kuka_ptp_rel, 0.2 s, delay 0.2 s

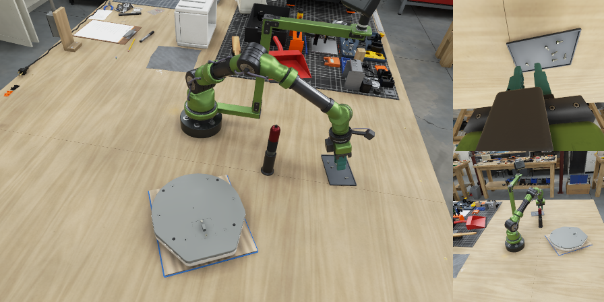R joints -48 48 34 79 -38 55 148, 175 533 75, -4 26 -96, -98 -19 -1, 23. Camera 1027 251 896, -70 -10 -70, -18 98 5

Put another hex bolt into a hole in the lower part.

PTP_REL {A1 -4.66, A2 6.32, A3 3.08, A4 -8.57, A5 -8.62, A6 10.60, A7 0.71}
GRIP(26.0)
